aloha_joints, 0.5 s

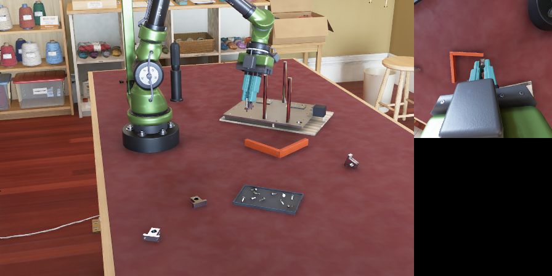R joints 2 9 -1 120 -40 78 120, 280 -76 142, -25 -27 -93, -70 71 -1, 11. Camera -162 -1522 617, 20 91 -37, 98 -22 -1
[0.032, 0.162, -0.024, 2.088, -0.691, 1.369, 2.086, 0.12]

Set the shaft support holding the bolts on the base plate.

[-0.174, 0.216, 0.109, 1.973, -0.676, 1.531, 2.283, 0.06]
